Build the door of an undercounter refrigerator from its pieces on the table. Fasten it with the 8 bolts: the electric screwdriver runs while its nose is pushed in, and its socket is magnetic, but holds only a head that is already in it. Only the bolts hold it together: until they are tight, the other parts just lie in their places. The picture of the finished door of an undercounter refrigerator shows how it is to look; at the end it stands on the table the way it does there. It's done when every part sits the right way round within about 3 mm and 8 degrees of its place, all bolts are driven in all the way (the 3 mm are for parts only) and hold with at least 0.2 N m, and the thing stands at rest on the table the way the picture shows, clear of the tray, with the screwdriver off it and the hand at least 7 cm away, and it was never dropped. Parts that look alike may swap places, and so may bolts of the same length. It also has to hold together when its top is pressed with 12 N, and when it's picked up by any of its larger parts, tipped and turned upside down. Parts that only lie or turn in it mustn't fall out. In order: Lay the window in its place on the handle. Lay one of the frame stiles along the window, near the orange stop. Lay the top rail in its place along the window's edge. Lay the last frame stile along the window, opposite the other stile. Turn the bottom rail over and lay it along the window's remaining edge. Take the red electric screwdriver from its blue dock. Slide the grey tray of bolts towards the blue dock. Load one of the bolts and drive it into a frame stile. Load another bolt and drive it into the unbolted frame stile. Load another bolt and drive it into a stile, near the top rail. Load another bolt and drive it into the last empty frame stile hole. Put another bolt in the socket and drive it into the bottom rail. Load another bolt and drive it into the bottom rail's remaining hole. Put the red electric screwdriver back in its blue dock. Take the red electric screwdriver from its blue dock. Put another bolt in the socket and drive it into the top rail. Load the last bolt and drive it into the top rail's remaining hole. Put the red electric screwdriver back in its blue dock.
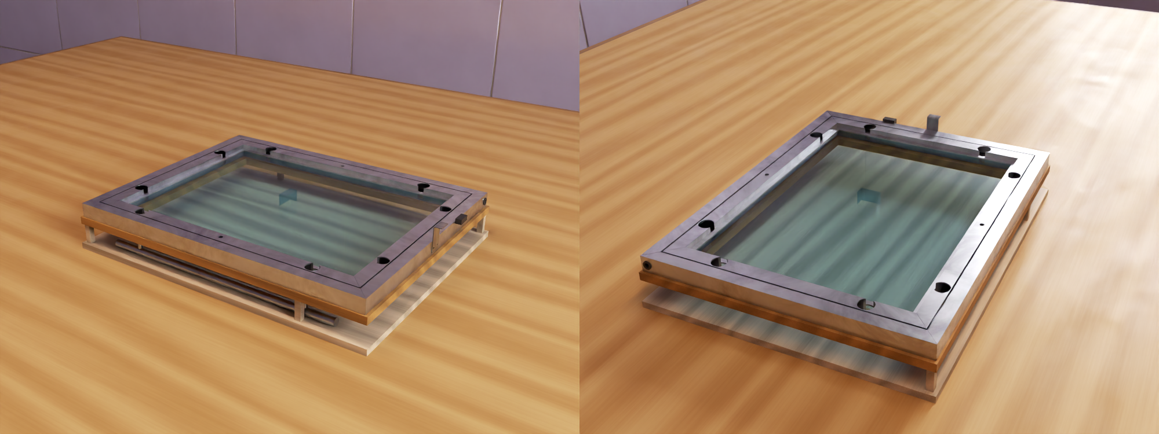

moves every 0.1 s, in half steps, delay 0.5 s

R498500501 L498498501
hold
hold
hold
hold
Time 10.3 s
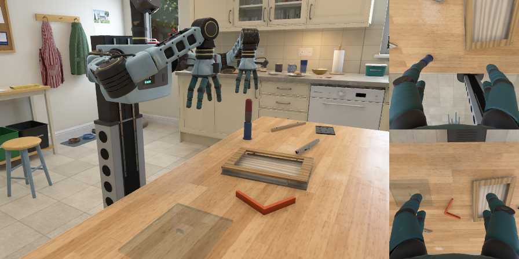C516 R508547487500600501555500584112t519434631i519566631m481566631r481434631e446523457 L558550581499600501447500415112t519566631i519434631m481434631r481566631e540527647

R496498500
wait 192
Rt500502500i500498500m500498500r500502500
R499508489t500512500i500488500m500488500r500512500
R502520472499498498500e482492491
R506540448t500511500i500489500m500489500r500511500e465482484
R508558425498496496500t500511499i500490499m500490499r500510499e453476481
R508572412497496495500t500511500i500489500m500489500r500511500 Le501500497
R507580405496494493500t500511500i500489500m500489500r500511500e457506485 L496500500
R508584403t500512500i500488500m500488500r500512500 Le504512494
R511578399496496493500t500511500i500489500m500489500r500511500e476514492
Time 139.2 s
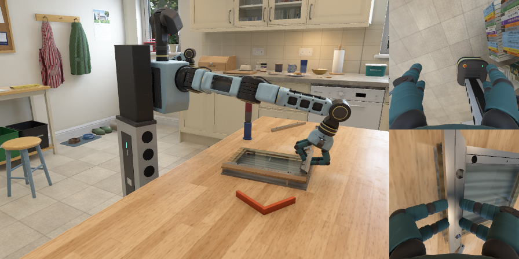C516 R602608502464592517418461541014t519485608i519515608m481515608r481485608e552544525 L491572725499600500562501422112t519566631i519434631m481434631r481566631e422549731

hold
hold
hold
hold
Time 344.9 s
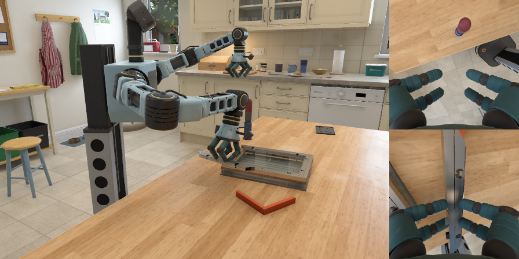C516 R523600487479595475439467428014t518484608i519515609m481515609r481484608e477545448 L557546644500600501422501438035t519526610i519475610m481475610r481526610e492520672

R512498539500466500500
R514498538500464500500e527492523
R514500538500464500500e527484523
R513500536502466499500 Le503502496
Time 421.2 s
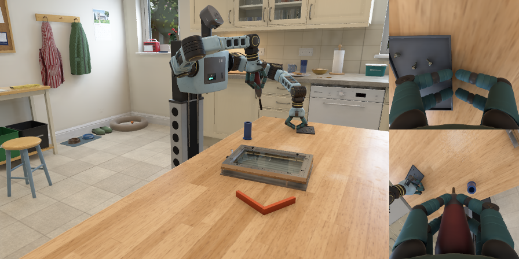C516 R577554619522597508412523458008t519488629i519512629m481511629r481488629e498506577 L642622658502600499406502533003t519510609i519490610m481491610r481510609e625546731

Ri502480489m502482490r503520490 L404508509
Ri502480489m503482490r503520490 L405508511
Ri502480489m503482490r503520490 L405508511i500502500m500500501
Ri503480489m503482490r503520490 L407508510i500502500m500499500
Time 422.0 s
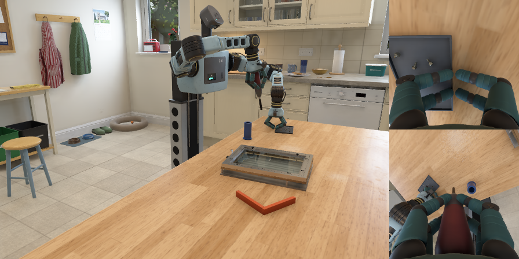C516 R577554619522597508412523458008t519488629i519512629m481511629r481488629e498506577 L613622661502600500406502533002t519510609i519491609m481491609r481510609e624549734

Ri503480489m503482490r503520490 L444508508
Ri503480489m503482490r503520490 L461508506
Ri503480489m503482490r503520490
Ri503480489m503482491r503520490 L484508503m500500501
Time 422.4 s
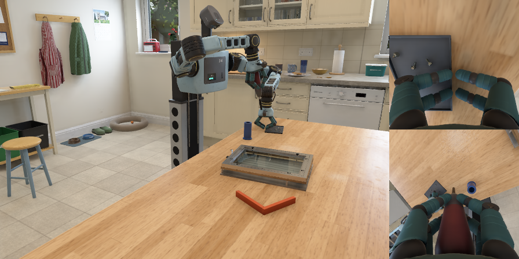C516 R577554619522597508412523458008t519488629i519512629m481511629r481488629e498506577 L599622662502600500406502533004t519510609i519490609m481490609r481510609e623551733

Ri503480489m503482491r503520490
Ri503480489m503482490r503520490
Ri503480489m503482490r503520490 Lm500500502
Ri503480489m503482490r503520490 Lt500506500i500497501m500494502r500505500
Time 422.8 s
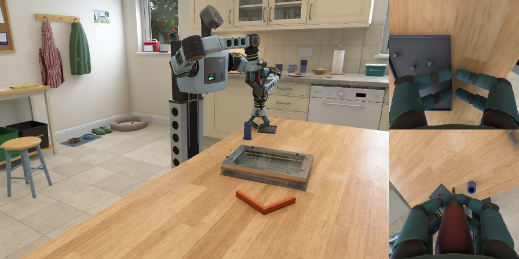C516 R577554619522597508412523458008t519488629i519512629m481511629r481488629e498506577 L591622663501600500406501533004t519510609i519490609m481490609r481510609e623553731

Ri503480489m503482490r503520490 L496506502i500495501m500493502
Ri503480489m503482491r503520490 Li500494502m500492502
Ri503480489m503482491r503520490 L500500500i500494503
Ri503480489m503482490r503520490 L502492499i500495502m500495502
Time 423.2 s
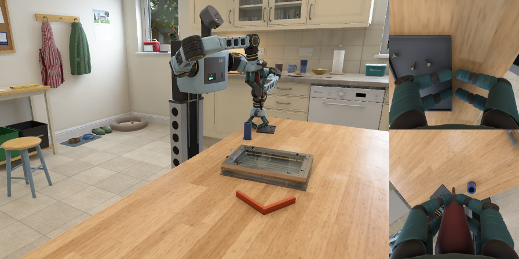C516 R577554619522597508412523458008t519488629i519512629m481511629r481488629e498506577 L589622663501600500406501533003t519510609i519490608m481490608r481510609e622553730

Ri503480489m503482490r503520490 L504478498i500496502
Ri503480489m503482490r503520490 L504462498i500498500m500499500
Ri503480489m503482491r503520490 L504444498i500500499m500502499
Ri503480489m503482491r503520490 L505434497i500501499
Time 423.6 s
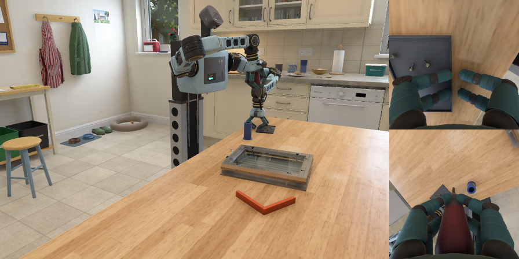C516 R577554619522597508412523458008t519488629i519512629m481511629r481488629e498506577 L589623663501600500406501533011t519515609i519488608m481487609r481514609e622554730

Ri503480489m503482491r503520490 L505438497
Ri503480489m503482490r503520490 L505448497
Ri503480489m503482490r503520490 L504466498i500501500
Ri503480489m503482490r503520490 L501480502
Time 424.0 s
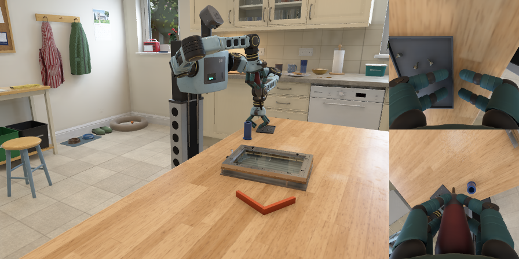C516 R577554618522597508412523458008t519488629i519512629m481511629r481488629e498506577 L590620662501600500406501534016t519516609i519484610m481482610r481515609e623553730

Ri503480489m503482491r503520490
Ri503480489m503482491r503520490
Rt498510496i503480489m503482491r503520490
Ri503480489m503482490r503520490
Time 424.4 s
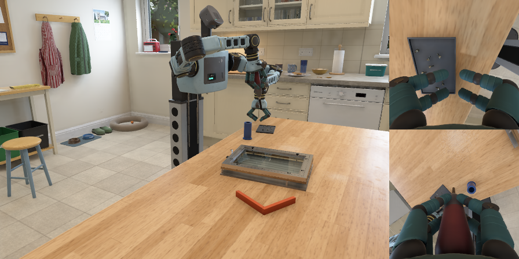C516 R577554619522597508412523458008t519488629i519512629m481511629r481488629e498506577 L591609662501600500406501534015t519516609i519484609m481484609r481515609e624549730

Ri503480489m503482490r503520490
Ri503480489m503482490r503519490
Ri503480489m503482490r503519490
Ri503480489m503482490r503519490
Ri503480489m503482490r503520490
Ri503480489m503482490r503520490
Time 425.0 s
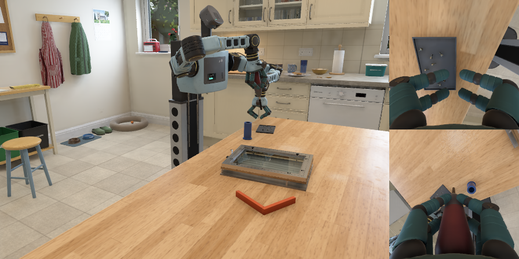C516 R577554619522597508412523458008t519488629i519512629m481511629r481488629e498506577 L591607662501600500406501534014t519516609i519485609m481484609r481515609e624548730

Ri503480489m503482490r503519490
Ri503480489m503482490r503519490
Ri503480489m503482490r503519490
Ri503480489m503482490r503519490
Ri503480489m503482490r503519490
Ri503480489m503482490r503519490
Ri503480489m503482490r503519490
Ri503480489m503482490r503519490
Ri503480489m503482490r503519490
Ri503480489m503482490r503519490
Ri503480489m503482490r503519490
Ri503480489m503482490r503519490
Ri503480489m503482490r503519490
Ri503480489m503482490r503519490
Ri503480489m503482490r503519490
Ri503480489m503482490r503519490
Ri503480489m503482490r503519490
Ri503480489m503482490r503519490
Ri503480489m503482490r503519490
Ri503480489m503482490r503519490
Ri503480489m503482490r503519490
Ri503480489m503482490r503519490 Lt500501500i500498500m500499500r500502500
R496498500i503480489m503482490r503519490 L505496497500508500500t500511502i500488502m500489502r500512502
R493498495i503480489m503482490r503519490 L514494493500522500500t500522512i500475514m500476514r500525514
R488498479i503480489m503482490r503519490 L530488483500546500500t500530521i500465522m500465522r500535522
R480498459i503480489m503482490r503519490 L542482473502572499500t500539518i500460518m500459518r500540518
R470498439i503480489m503482490r503519490 L556476464502592499500t500531510i500473511m500473511r500527511e506472479
R463496425i503480489m503482490r503519490 L562474458500602500500i500481502m500481502r500518502
R463496425i503480489m503482490r503519490 L566472457500608500500r500509500
R469498433i503480489m503482490r503519490 L566472457499610498500
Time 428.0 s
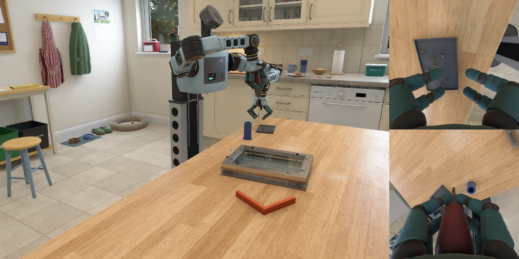C516 R577554618522597508412523458008t519488629i519512629m481511629r481488629e497507577 L593606661501600500409500541042t519530616i519471617m481471617r481529617e624548730

R479498452497500499500i503480489m503482490r503519490 L567470459499610498500r500502500
R488498470t499511495i503480489m503482490r503519490 L567470460499610498500
R493496486i503480489m503482490r503519490 L567470460499610498500
Ri503480489m503482490r503519490 L565472459499612498500e501478466
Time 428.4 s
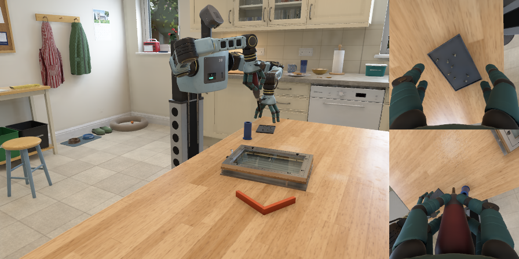C516 R572554607522597508412523458008t519488629i519512629m481511629r481488629e490509575 L602603654500600501442500581112t519566631i519437631m481437632r481563631e625544728

Ri503480489m503482490r503519490 L563474460499608498500
Ri503480489m503482490r503519490 L559474462499602498500
Ri503480489m503482490r503519490 L549478469499584498500
Ri503480489m503482490r503519490 L538482477499564498500
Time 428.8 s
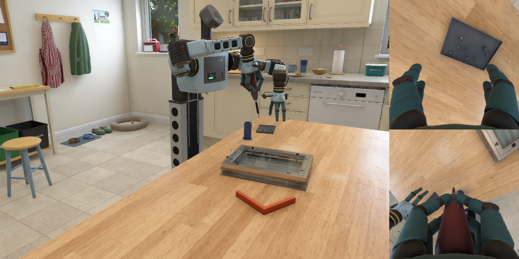C516 R569554599523597507413524458008t519488629i519512629m481511629r481488629e484511573 L613598646501600500503500600112t519566631i519434631m481434631r481566631e626540723

Ri503480489m503482490r503519490 L522490487499538498500
Ri503480489m503482490r503519490
Ri503480489m503482490r503519490 L502498499499506498500
Ri503480489m503482490r503519490
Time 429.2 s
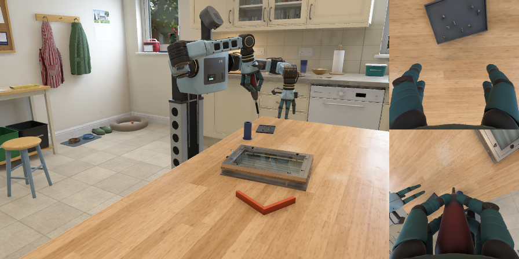C516 R569554598522597507412523458007t519488629i519512629m481511628r481488629e483512573 L624594639501600499562500579112t519566631i519434631m481434631r481566631e626537718

Ri503480489m503482490r503519490
Ri503480489m503482490r503519490
Ri503480489m503482490r503519490 B500499501
Ri503480489m503482490r503519490 B501492510
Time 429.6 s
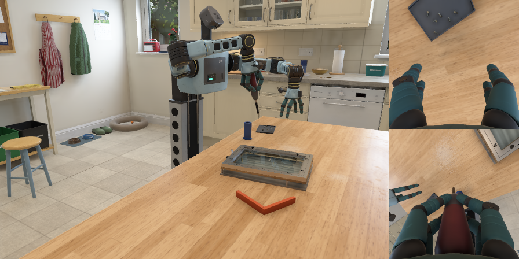C516 R569554598522597507412523458007t519488629i519512629m481511628r481488629e483512573 L628592637501600499578500563112t519566631i519434631m481434631r481566631e625536715

Ri503480489m503482490r503519490 B503479526
Ri503480489m503482490r503519490 B505466541
Ri503480489m503482490r503519490 L493498495500500500500 B505462546
Ri503480489m503482490r503519490 B504469538
Ri503480489m503482490r503519490 B502483521
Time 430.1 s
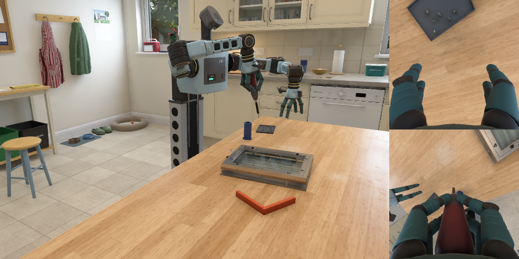C516 R569554598522597507413523458007t519488629i519512629m481511628r481488629e483512573 L628592637501600499578500563112t519566631i519434631m481434631r481566631e625536715

Ri503480489m503482490r503519490 B500489514
Ri503480489m503482490r503519490 B500481524
Ri503480489m503482490r503519490 B500469539
Ri503480489m503482490r503519490 B500463545
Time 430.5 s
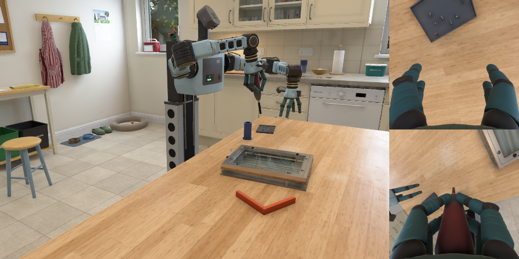C516 R572554595522597509417523449007t519488629i519512629m481511628r481488629e489512561 L626592639501600499571500570112t519566631i519434631m481434631r481566631e616536716

Ri503480489m503482490r503519490 B500467539
Ri503480489m503482490r503519490 B500480524
Ri503480489m503482490r503519490 B499489514
Ri503480489m503482490r503519490 B497483521
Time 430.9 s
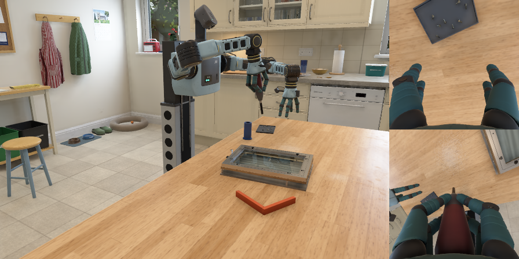C516 R575554595521597510421523443007t519488629i519512629m481511628r481488629e494512554 L626592643501600498566501575112t519566631i519434631m481434631r481566631e609536718

Ri503480489m503482490r503519490 L500498509 B495471537
Ri503480489m503482490r503519490 B495463545
Ri503480489m503482490r503519490 B495466541
Ri503480489m503482490r503519490 B496478526
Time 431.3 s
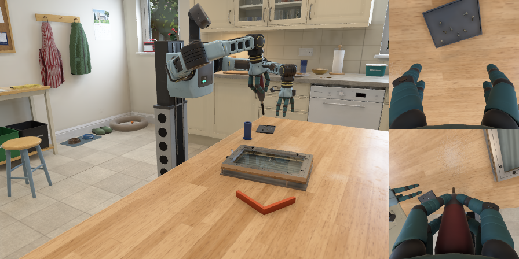C516 R575554590520597514428524435007t519488629i519512629m481511628r481488629e501512544 L621592643502600500558499582112t519566631i519434631m481434631r481566631e598536719

Ri503480489m503482490r503519490 B497488514
Ri503480489m503482490r503519490 B496485519
Ri503480489m503482491r503519490 B492473535
R490496494i503480489m503482491r503519490 B490464545
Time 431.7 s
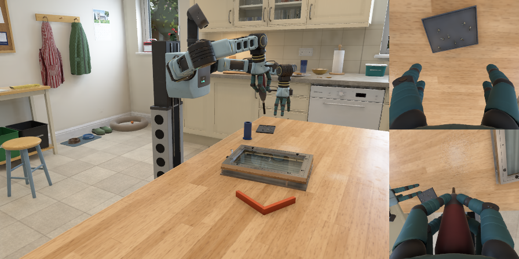C516 R577554592518597514434523428007t519488629i519512629m481511628r481488629e506512536 L617592649501600499550501587112t519566631i519434631m481434631r481566631e587536720

Ri503480489m503482490r503519490 B490465541
Ri503480489m503482490r503519490 B493477527
Ri503480489m503482490r503519490 B496488515
Ri503480489m503482491r503519490 B494487519
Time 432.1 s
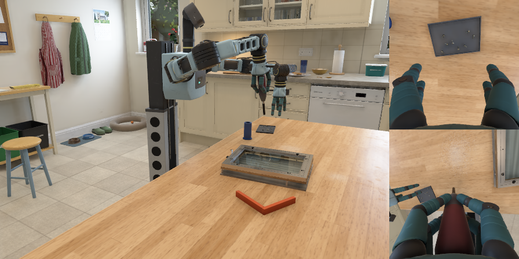C516 R577554591517597515439523424007t519488629i519512629m481511628r481488629e510512531 L614592651501600499544501590112t519566631i519434631m481434631r481566631e578536720

Ri503480489m503482491r503519490 B489477533
Ri503480489m503482491r503519490 B485468544
Ri503480489m503482490r503519490 B485468543
Ri503480489m503482490r503519490 B489477531
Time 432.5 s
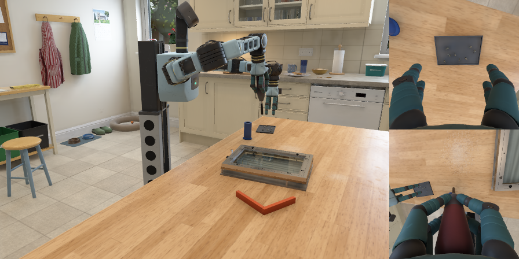C516 R574554588516597518448524418007t519488629i519512629m481511628r481488629e516512524 L604591652502600500533499594112t519566631i519434631m481434631r481566631e562536719

Ri503480489m503482491r503519490
Ri503480489m503482491r503519490
Ri503480489m503482491r503519490
Ri503480489m503482491r503519490
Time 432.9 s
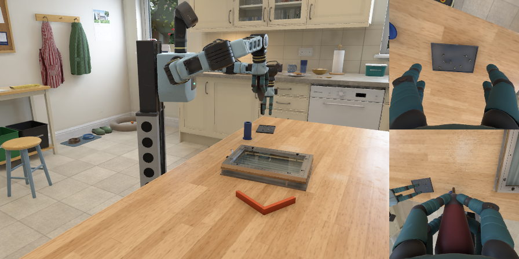C516 R575554593514597518455523413007t519488629i519512629m481511628r481488629e521512520 L599592659501600499525501597112t519566631i519434631m481434631r481566631e550536719

Ri503480489m503482491r503519490
Ri503480489m503482491r503519490
Ri503480489m503482491r503519490
Rt498510496i503480489m503482491r503519490
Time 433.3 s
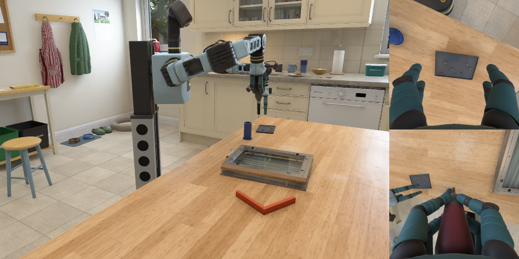C516 R573554591513597520460523411007t519488629i519512629m481511628r481488629e524512518 L594592659502600500520500598112t519566631i519434631m481434631r481566631e541536717

Ri503480489m503482491r503519490
Ri503480489m503482490r503519490
Ri503480489m503482490r503519490
Ri503480489m503482490r503519490
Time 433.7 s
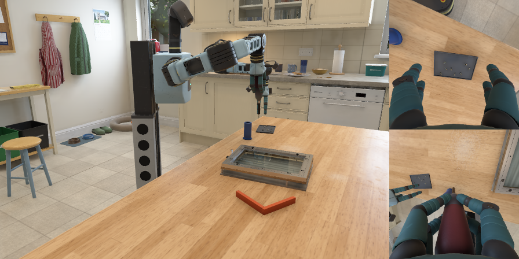C516 R573554592513597520460523411007t519488629i519512629m481511629r481488629e523512518 L593592659502600500520500598112t519566631i519434631m481434631r481566631e542536717

Ri503480489m503482490r503519490
Ri503480489m503482490r503519490
Ri503480489m503482490r503519490
Ri503480489m503482490r503519490
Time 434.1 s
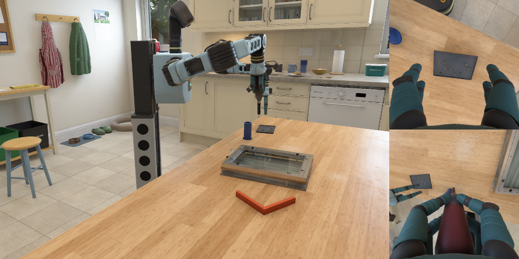C516 R573554592513597520460523411008t519488629i519512629m481511629r481488629e524512518 L594592659502600500520500598112t519566631i519434631m481434631r481566631e542536717

Ri503480489m503482490r503519490
Ri503480489m503482490r503519490
Ri503480489m503482490r503519490
Ri503480489m503482490r503519490
Ri503480489m503482490r503519490
Ri503480489m503482490r503519490
Ri503480489m503482490r503519490
Ri503480489m503482490r503519490
Ri503480489m503482490r503519490
Ri503480489m503482490r503519490
Ri503480489m503482490r503519490
Ri503480489m503482490r503519490
Ri503480489m503482490r503519490
Ri503480489m503482490r503519490
Ri503480489m503482490r503519490
Ri503480489m503482490r503519490
Ri503480489m503482490r503519490
Ri503480489m503482490r503519490
Ri503480489m503482490r503519490
Ri503480489m503482490r503519490
Ri503480489m503482490r503519490
Ri503480489m503482490r503519490
Ri503480489m503482490r503519490 Lt500497500i500504500m500504500r500496500
Ri503480489m503482490r503519490 L498504501500512500500t500488500i500513500m500512500r500488500
Ri503480489m503482490r503519490 L501512502500526500500t500488500m500512500r500488500
Ri503480489m503482490r503519490 L504526505500552500500t500488500i500512500m500511500r500489500
Ri503480489m503482491r503519490 L510540506500576500500t500489500i500511500m500511500r500489500
Ri503480489m503482491r503519490 L513552509500598500500t500488496i500512497m500511498r500489498
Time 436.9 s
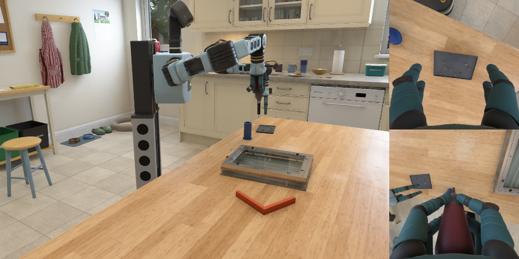C516 R573554592513597520460523411008t519488629i519512629m481511628r481488629e524512518 L593592659502600500520500598112t519566631i519434631m481434631r481566631e542536717

Ri503480489m503482490r503519490 L519560511499612498500t500488491i500512492m500511494r500489494
Ri503480489m503482490r503519490 L519564511499618498500t500485484i500514486m500512487r500488487e505518487
Ri503480489m503482490r503519490 L518564509499618498500t500485484i500516483m500517483r500484483
Ri503480489m503482490r503519490 L515558508499606498500t500488487i500513486m500514485r500486485
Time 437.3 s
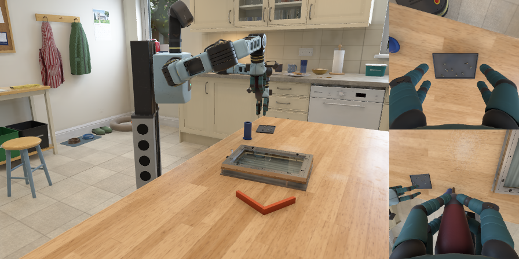C516 R573554592513597520460523411008t519488629i519512629m481511628r481488629e524512518 L594595659501600499538500592089t519552631i519447631m481446631r481553631e542537717

Ri503480489m503482490r503519490 L511550508499588498500t500491492i500510490m500511489r500489489
Ri503480489m503482490r503519490 L506542508499560498500t500492496i500508494m500509493r500491493
Rt499511495i503480489m503482490r503519490 L503536505501534497500t500490499i500508497m500508496r500492496
Ri503480489m503482490r503519490 L500526504t500488500i500509499m500509498r500491498
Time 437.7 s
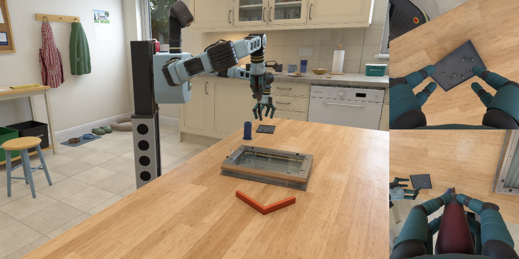C516 R573554592513597520460523411008t519488629i519512629m481511628r481488629e524512518 L597605661500600498587501550056t519535620i519463623m481461624r481539624e542541715

Ri503480489m503482491r503519490 Lt500495500i500511499m500510499r500490499
Ri503480489m503482491r503519490 Lt500495499i500506499m500506499r500494499
Ri503480489m503482490r503519490 Li500506500m500505500r500495500
Ri503480489m503482490r503519490 Lt500498499i500502499m500502499r500498499
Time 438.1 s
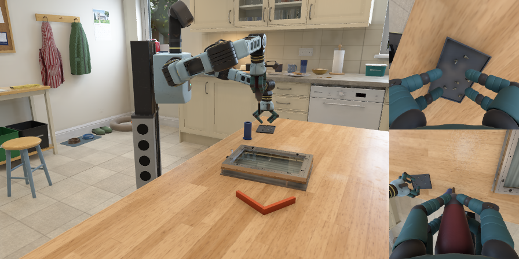C516 R573554592513597520460523411008t519488629i519512629m481511628r481488629e524512518 L599614663499600498600501503031t519523609i519475610m481475611r481525611e542544713

Ri503480489m503482490r503519490 Lt500495497i500508495m500508495r500492495
Ri503480489m503482491r503519490 Lt500491494i500513490m500513490r500487490
Ri503480489m503482491r503519490 Lt500490493i500514489m500514489r500486489
Ri503480489m503482491r503519490 Lt500503503i500496504m500497504r500503504
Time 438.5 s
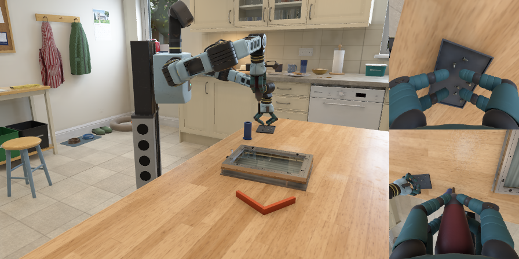C516 R573554592513597520460523411007t519488629i519512629m481511628r481488629e524512518 L599617663500600499600500500013t519514609i519485609m481484609r481516609e542545713

Ri503480489m503482490r503519490 Li500493506
Ri503480489m503482490r503519490 Lm500494506r500506506
Ri503480489m503482490r503519490
Ri503480489m503482491r503519490
Ri503480489m503482491r503519490
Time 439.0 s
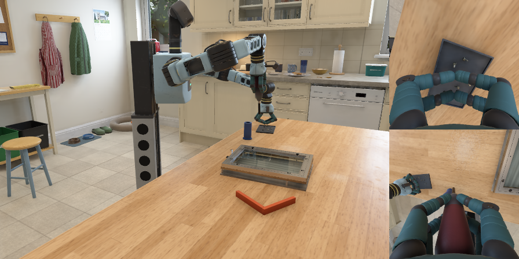C516 R573554592513597520460523411007t519488629i519512629m481511628r481488629e524512518 L599617663500600499600500500000t519506605i519495603m481494603r481506603e542545713

Ri503480489m503482491r503519490
Ri503480489m503482490r503519490
Ri503480489m503482490r503519490
Ri503480489m503482490r503519490
Ri503480489m503482491r503519490
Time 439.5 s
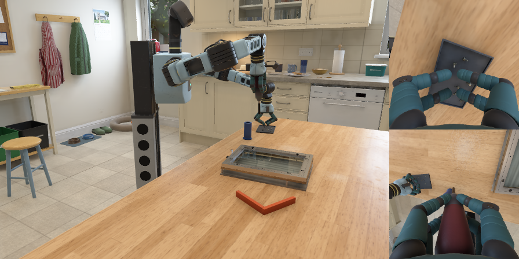C516 R573554592513597520460523411007t519488629i519512629m481511628r481488629e524512518 L599617663500600499600500500007t519512609i519488609m481488609r481512609e542545713

Ri503480489m503482491r503519490
Ri503480490m503482491r503519490
Ri503480490m503482491r503519490
Ri503480489m503482490r503519490
Ri503480489m503482490r503519490
Ri503480489m503482490r503519490
Ri503480489m503482491r503519490
Ri503480489m503482491r503519490
Ri503480489m503482491r503519490
Ri503480490m503482491r503519490
Ri503480489m503482490r503519490
Ri503480489m503482490r503519490
Ri503480489m503482490r503519490
Ri503480489m503482491r503519490
Ri503480489m503482491r503519490
Ri503480489m503482491r503519490
Ri503480490m503482491r503519490
Ri503480489m503482490r503519490
Ri503480489m503482490r503519490
Ri503480489m503482491r503519490
Ri503480489m503482491r503519490
Ri503480489m503482491r503519490
Ri503480489m503482491r503519490
Ri503480489m503482491r503519490
Ri503480489m503482491r503519490
Ri503480489m503482491r503519490 L497500499
Ri503480489m503482491r503519490 L497510499500502500500
Ri503480489m503482491r503519490 L497520499498506501500
Ri503480489m503482491r503519490 L497526499
Ri503480489m503482491r503519490 L497526499500506500500
Ri503480489m503482491r503519490 L497522499
Ri503480489m503482491r503519490 L496518500
Ri503480489m503482491r503519490
Ri503480489m503482491r503519490
Ri503480489m503482491r503519490 L498504501
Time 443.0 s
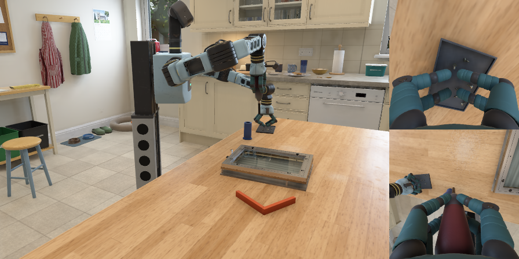C516 R573554592513597520460523411007t519488629i519512629m481511628r481488629e524512518 L599620663499600498600501498007t519512609i519488609m481488609r481512609e542547712

Ri503480489m503482491r503519490
Ri503480489m503482491r503519490
Ri503480489m503482491r503519490 Lt500501501
Ri503480489m503482491r503519490 Li500499501
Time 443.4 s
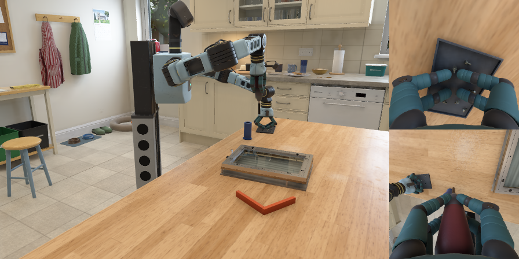C516 R573554592513597520460523411007t519488629i519512629m481511628r481488629e524512518 L599623663500600499600500496007t519512609i519488609m481488609r481512609e542548711

Ri503480489m503482491r503519490
Ri503480489m503482491r503519490 Lm500499501
Ri503480489m503482491r503519490 Lt500502501r500501501
Ri503480489m503482491r503519490
Ri503480489m503482491r503519490
Ri503480489m503482491r503519490
Ri503480489m503482491r503519490 Li500499502
Ri503480489m503482491r503519490
Ri503480489m503482491r503519490 Lt500502502i500498502
Ri503480489m503482491r503519490
Ri503480489m503482491r503519490
Ri503480489m503482491r503519490 Lt500501502
Ri503480489m503482491r503519490
Ri503480489m503482491r503519490 Li500498502m500499501r500501501
Ri503480489m503482491r503519490
Ri503480489m503482491r503519490 Lt500496501i500504501m500504501r500495501
Ri503480489m503482491r503519490 Lt500495500i500505500m500505500r500495500
Ri503480489m503482491r503519490 Lt500495500m500505500r500495500
Ri503480489m503482491r503519490 Lt500495500i500505500m500505500r500495500
Ri503480489m503482491r503519490 Lt500499500i500502499m500502499r500498499
Ri503480489m503482491r503519490 Lt500497497i500506496m500506496r500494496
Ri503480489m503482491r503519490 Lt500497498r500494496
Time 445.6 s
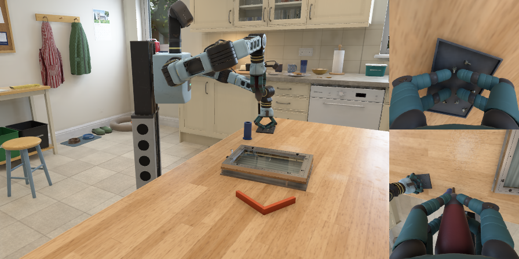C516 R573554592513597520460523411007t519488629i519512629m481511628r481488629e524512518 L599622663500600499600500496007t519511609i519488609m481488609r481512609e542548711

Rt498510496i503480489m503482491r503519490 Lt500498499i500503499m500504498r500496498
Ri503480489m503482491r503519490 Li500503499m500504498r500496498
Ri503480489m503482491r503519490 L496500502t500498499m500505497r500495497
Ri503480489m503482490r503519490 L496498502i500504498
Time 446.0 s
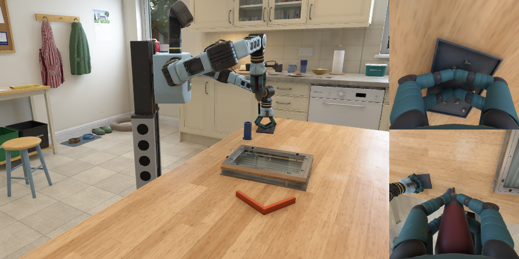C516 R573554592513597520460523411007t519488629i519512629m481511628r481488629e524512518 L599623663500600499600500496000t519505609i519494609m481493609r481506609e542548711

Ri503480489m503482490r503519490 L496494502t500497498i500505497m500506496r500494496
Ri503480489m503482490r503519490 L496492502r500493496
Ri503480489m503482491r503519490 L497486499t500496497i500506496m500507495r500493495
Ri503480489m503482491r503519490 L497486499m500508495r500492495
